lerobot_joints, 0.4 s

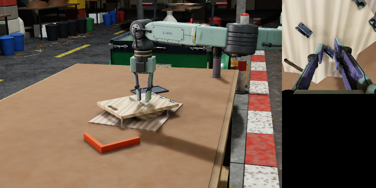R joints -63 96 89 88 84 91 64, 761 183 73, 0 1 -100, -100 -2 0, 23. Torso joints 611. Base. Camera 386 1511 483, 27 -92 -28, -96 -27 -2
{"j1.pos": -62.9, "j2.pos": 96.3, "j3.pos": 89.4, "j4.pos": 88.0, "j5.pos": 84.0, "j6.pos": 90.9, "j7.pos": 63.5, "grip.pos": 19, "t1.pos": 611.4, "forward.pos": 0.0, "left.pos": 0.0, "turn_left.pos": 0.0}

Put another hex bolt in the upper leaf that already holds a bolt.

{"j1.pos": -62.8, "j2.pos": 97.0, "j3.pos": 88.8, "j4.pos": 87.7, "j5.pos": 83.3, "j6.pos": 91.5, "j7.pos": 63.6, "grip.pos": 48, "t1.pos": 611.4, "forward.pos": 0.0, "left.pos": 0.0, "turn_left.pos": 0.0}
